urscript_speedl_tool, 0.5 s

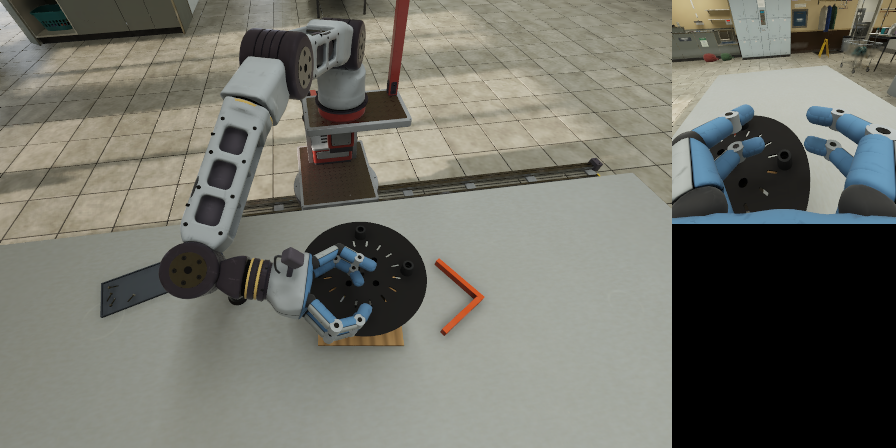R 35 434 203, 97 24 -5, -5 1 -100, 54, tips 18 -40 142, 18 31 132, -18 30 132, -18 -30 132. Base. Camera 672, -2 78 62, 100 3 0

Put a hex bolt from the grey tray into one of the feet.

speedl(in_tool([0.000, 0.000, 0.000, 0.00, 0.00, 0.00]), a=5)
rq_move(205)
set_thumb([0.000, 0.027, -0.015])
set_index([0.000, -0.019, 0.000])
set_middle([0.000, -0.019, 0.000])
set_ring([0.000, 0.019, 0.000])
set_base([0.000, -0.148, -0.001])
